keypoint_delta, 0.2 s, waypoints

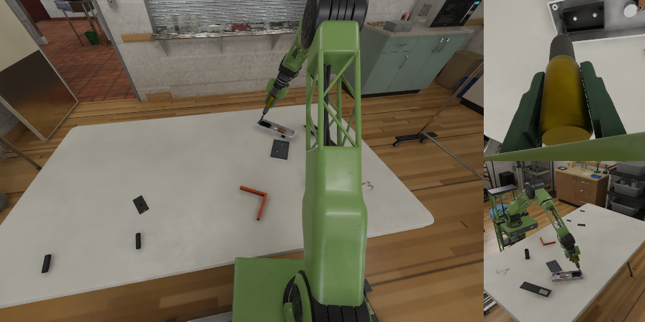R 155 580 968, -34 94 5, 80 32 -51, 34. Base. Head 2 48. Camera 747, 0 74 67, 100 0 0

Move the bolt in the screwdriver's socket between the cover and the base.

R512504493519505488463485524 B500500500
